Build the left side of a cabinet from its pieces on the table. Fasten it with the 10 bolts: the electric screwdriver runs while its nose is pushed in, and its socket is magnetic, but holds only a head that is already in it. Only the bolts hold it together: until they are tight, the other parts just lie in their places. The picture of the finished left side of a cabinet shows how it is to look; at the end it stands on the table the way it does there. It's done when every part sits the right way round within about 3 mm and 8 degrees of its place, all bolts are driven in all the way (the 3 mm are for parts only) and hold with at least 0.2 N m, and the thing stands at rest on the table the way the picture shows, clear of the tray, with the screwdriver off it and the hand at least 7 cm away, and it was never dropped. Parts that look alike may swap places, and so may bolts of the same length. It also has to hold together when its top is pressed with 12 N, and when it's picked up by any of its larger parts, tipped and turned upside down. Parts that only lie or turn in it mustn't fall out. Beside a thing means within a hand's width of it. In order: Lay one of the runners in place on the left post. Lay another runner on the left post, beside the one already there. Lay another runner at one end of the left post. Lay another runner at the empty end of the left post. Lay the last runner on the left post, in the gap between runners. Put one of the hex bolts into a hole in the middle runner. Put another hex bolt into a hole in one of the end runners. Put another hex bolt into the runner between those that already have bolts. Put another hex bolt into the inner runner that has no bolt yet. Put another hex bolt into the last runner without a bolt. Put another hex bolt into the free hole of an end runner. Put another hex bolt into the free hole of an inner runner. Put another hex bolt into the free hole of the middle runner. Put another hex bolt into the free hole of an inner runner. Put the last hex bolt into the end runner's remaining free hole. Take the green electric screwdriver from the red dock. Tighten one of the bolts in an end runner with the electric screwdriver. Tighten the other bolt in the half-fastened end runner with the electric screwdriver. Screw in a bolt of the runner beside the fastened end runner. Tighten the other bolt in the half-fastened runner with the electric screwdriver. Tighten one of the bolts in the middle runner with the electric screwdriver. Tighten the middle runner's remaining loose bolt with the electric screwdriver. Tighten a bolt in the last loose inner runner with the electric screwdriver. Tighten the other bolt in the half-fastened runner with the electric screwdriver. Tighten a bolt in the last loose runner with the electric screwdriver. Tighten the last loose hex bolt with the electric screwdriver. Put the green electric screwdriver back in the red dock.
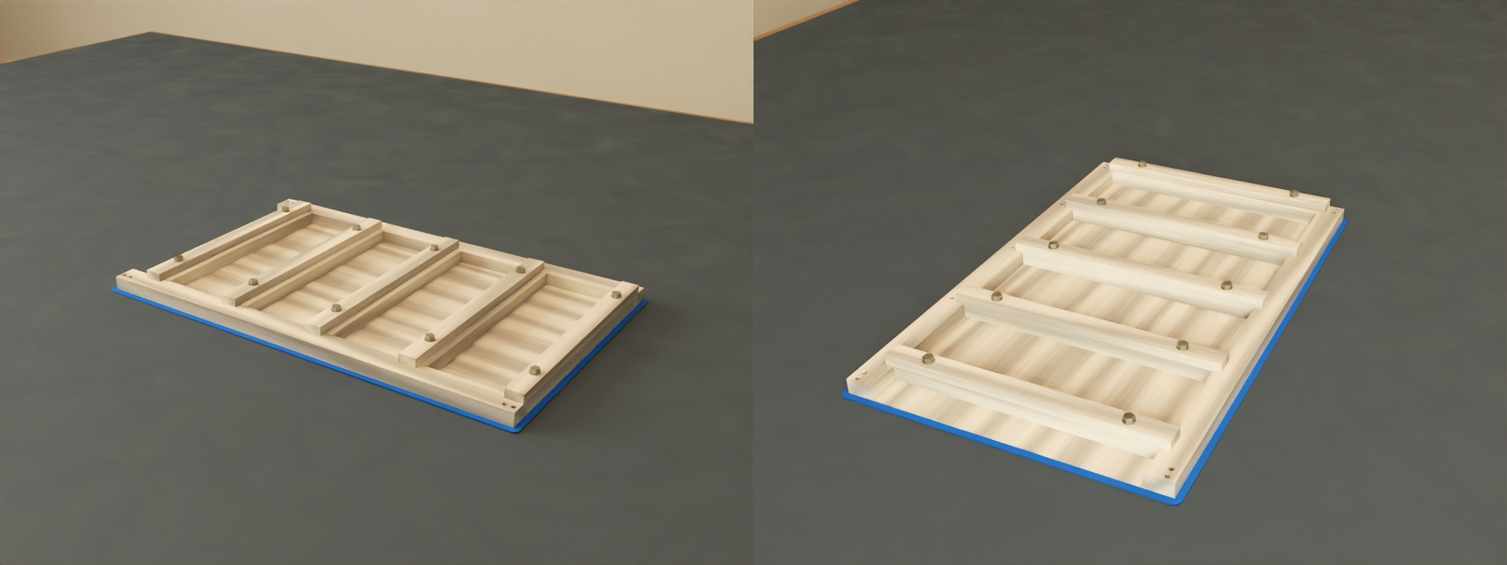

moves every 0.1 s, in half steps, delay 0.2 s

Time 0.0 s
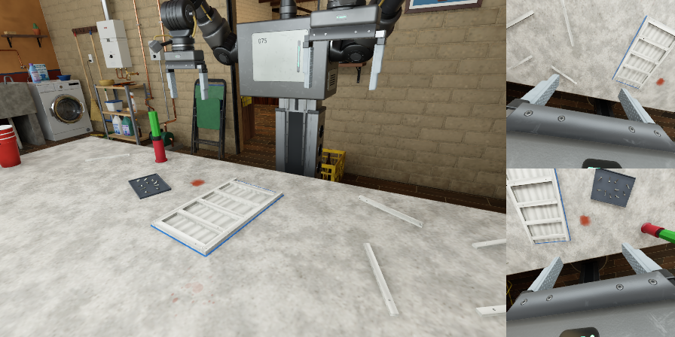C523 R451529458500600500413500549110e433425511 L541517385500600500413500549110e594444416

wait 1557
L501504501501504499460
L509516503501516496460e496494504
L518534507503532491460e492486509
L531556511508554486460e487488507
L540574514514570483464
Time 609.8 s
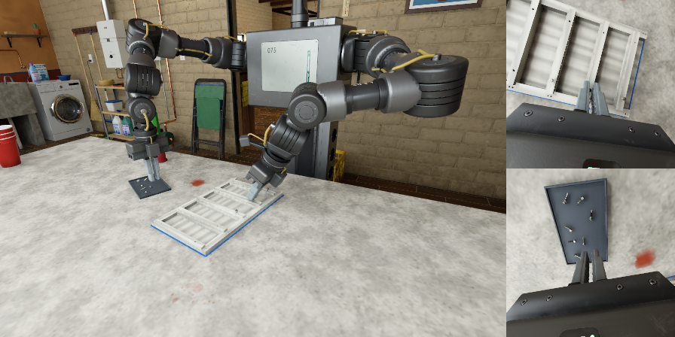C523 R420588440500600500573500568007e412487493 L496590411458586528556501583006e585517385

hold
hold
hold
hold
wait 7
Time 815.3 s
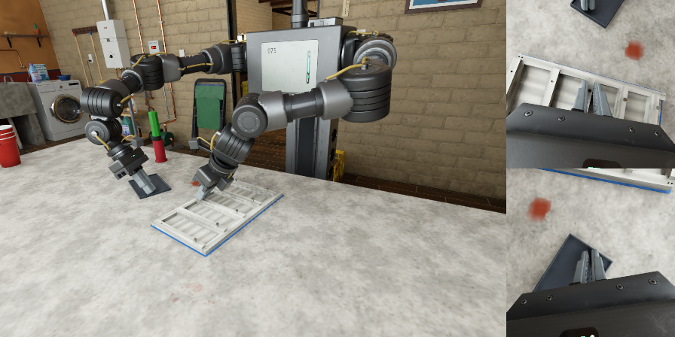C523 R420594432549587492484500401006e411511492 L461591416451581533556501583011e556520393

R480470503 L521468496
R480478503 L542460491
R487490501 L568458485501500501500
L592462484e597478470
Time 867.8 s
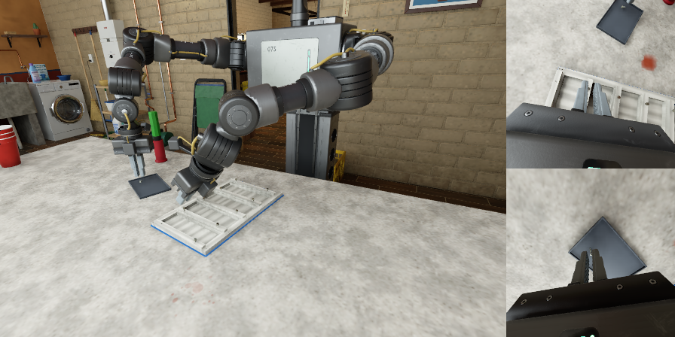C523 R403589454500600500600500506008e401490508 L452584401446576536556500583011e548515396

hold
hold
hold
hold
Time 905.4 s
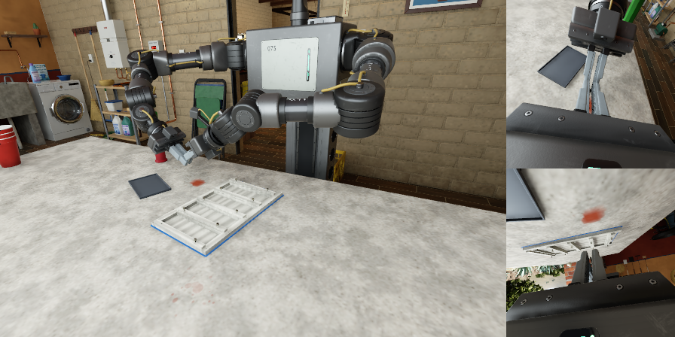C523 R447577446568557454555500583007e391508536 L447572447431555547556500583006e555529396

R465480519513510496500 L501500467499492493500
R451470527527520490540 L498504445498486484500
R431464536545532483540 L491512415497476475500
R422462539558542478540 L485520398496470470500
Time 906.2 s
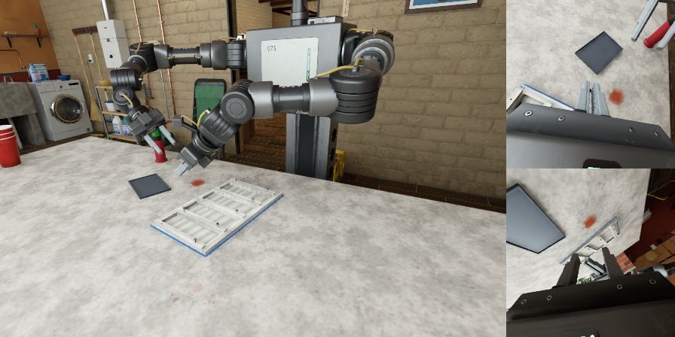C523 R427567457564565459575458550049e390500547 L445576422436571529534493594006e551521396

R413460543565560480500 L487524388490460476500
R413458543564560481500e504456499 L487524391490460479500
R414456544562562483500 L490526405490464485500
R414456544562564483500 L494526424490472487500
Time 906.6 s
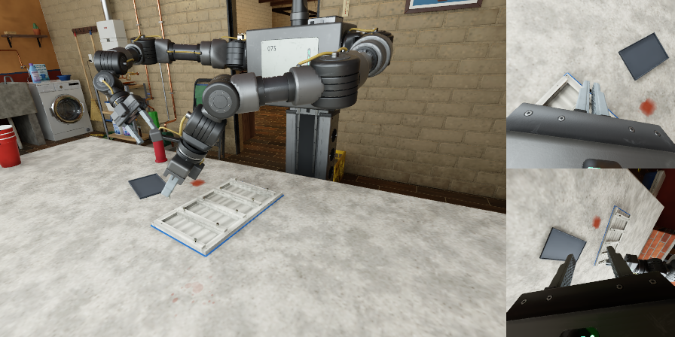C523 R410559466559573464576435495058e390493551 L441581400444583509508494600006e542515400

R415458546561564484500 L498524453493482493500
R421464549559564486500e511448469 L500518477
R444472557557566488500e510448493 L499512493
R469482568555568490500
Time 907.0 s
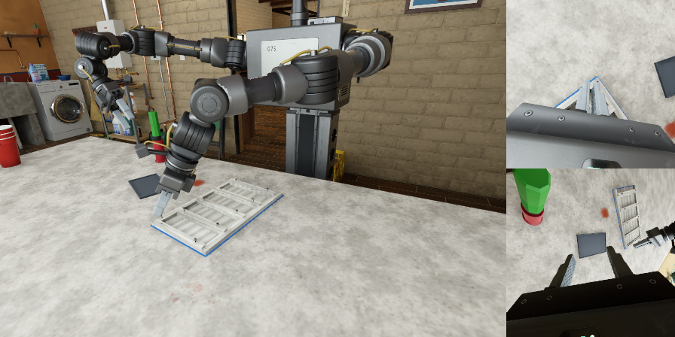C523 R392550475554579471553441439058e391485548 L440586387450587496490499600006e534514406

R500498582555570490500e503482559
R522512592554572491500
R534514590551568494500
R537514585547564495500e509510582
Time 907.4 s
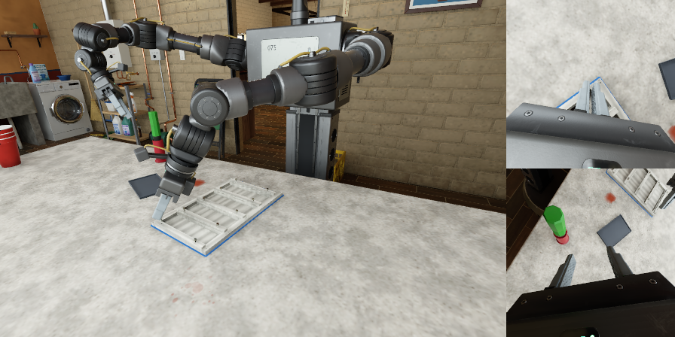C523 R388548490548585478510469405058e393478553 L440587386450587496490499600006e533514406

R529510565535550496500
R520506542523534497500
R510502521513518499500
hold
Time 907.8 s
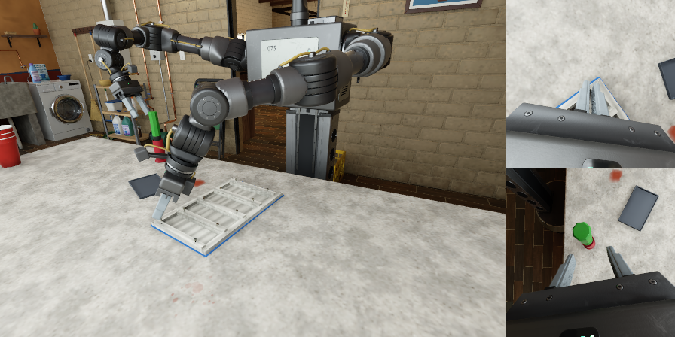C523 R395550505543589483470496405058e394480569 L440587386450586495490500600006e533514406

hold
hold
hold
hold
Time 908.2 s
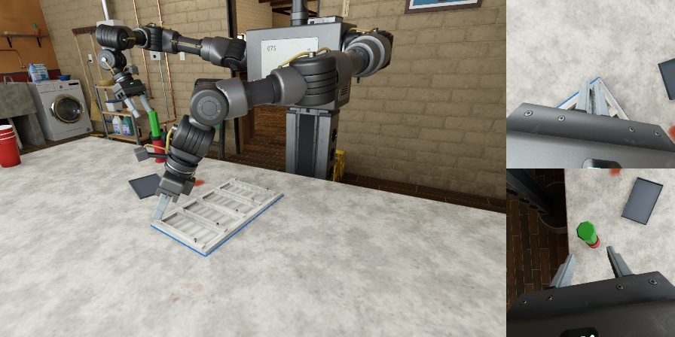C523 R395551507542589484465500406058e394481572 L440587386450586495490500600006e533514406

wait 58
R507504499 L501504499499500501500
R514510494 L503506500497500503500
R525520489 L503508500
R537528483 L501506499499500501500
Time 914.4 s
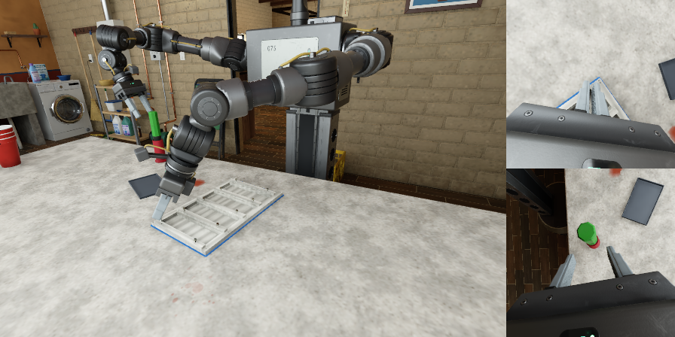C523 R396551506542589485466500406058e394481572 L440587386450586495490500600006e533514406

R542534483
R541534484500500500486 L499502499
R535532487 L497502500
R527528490
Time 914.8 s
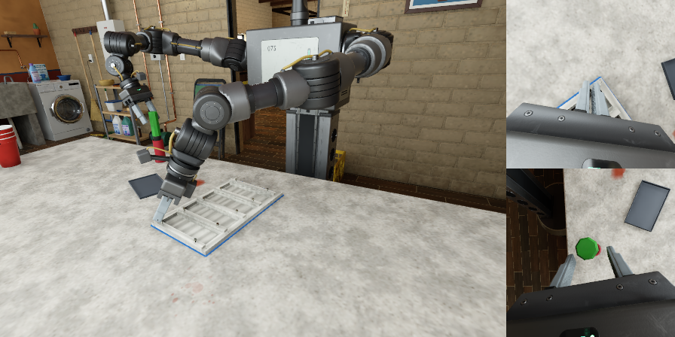C523 R403557503542589485466500406058e394484572 L440588386449586494490501600006e534516405

R517522494
R510514496
R506508497 L501504499
L501506499
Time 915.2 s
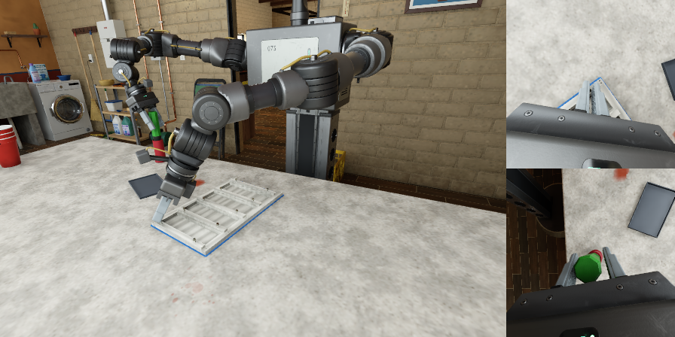C523 R408562501542589485466500406044e393486571 L440589386449586494490501600006e534516406

hold
L500502500
R500498500500500500460
R501498501500500500460
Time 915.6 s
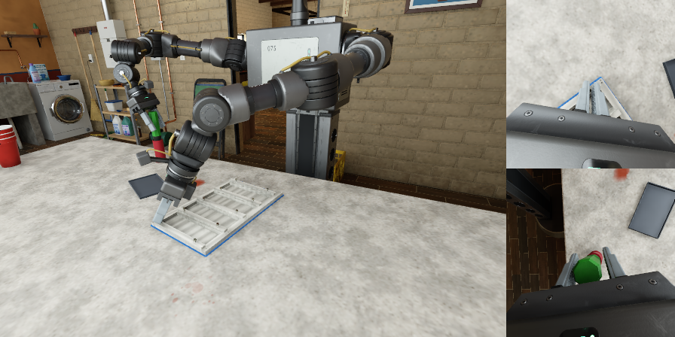C523 R409563501542589485466500406044e393487571 L440590386449586494490501600006e534516406

R500500500500500500460
R500500500500500500469
hold
hold
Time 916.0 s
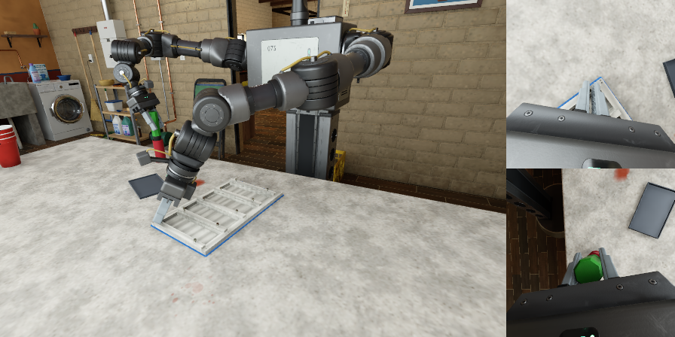C523 R409563501542589485466500406031e393487571 L440589386449586494490501600006e534516406

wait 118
L500504500
L500508500500500500515
L501508501500500500505
hold
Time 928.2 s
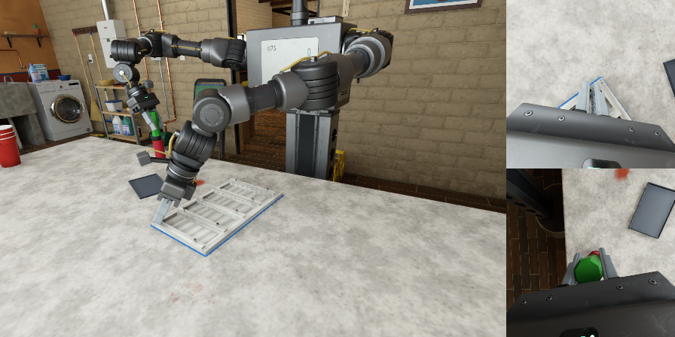C523 R409563501542589485466500406031e393487571 L440590386449586494490501600006e534516406

L500502500
R500498500
R501486499e503488503
R501468499 L500496500
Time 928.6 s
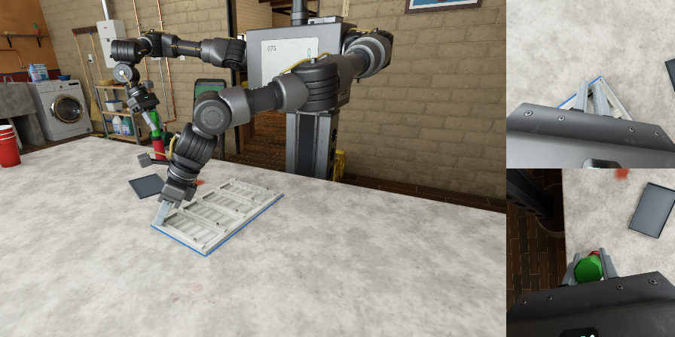C523 R409563501542589485466500406031e393487571 L440591386449586494490501600011e534517406

R500438500 L503488500
R501412501 L504480499499502501500
R501398501 L508476497494514500500e513476487
R501396496500500500500e510454496 L510474496487530501489
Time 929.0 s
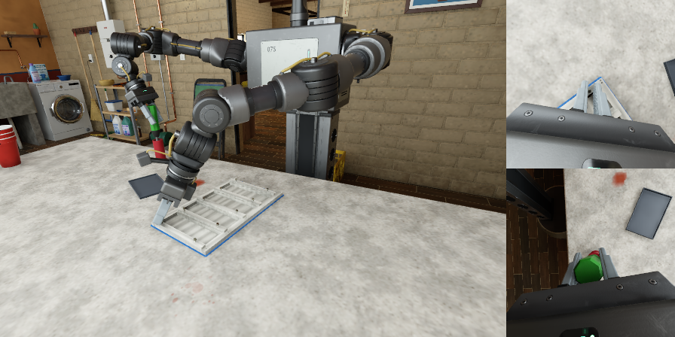C523 R408555501542589485466500406031e394484571 L440589386449586494490501600011e534517406

R507412482500502500500e511444486 L515482490479550504500
R514434463500504500500 L518492487470566507500
R524466436501508501500 L521500484463576509500
R529494411501512501500e498474439 L518502484460578512500
